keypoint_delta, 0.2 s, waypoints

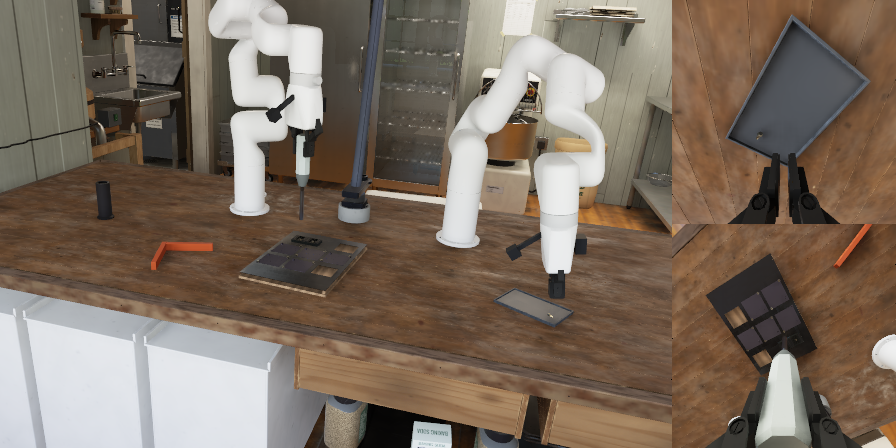R -65 312 1395, 0 100 -1, -65 1 76, 34. L 519 540 1130, 14 99 -4, 21 1 98, 8. Camera 604, 2 35 94, 100 -5 0

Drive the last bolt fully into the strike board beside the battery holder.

R500499500478500525522499474 L493504488517498482495498481
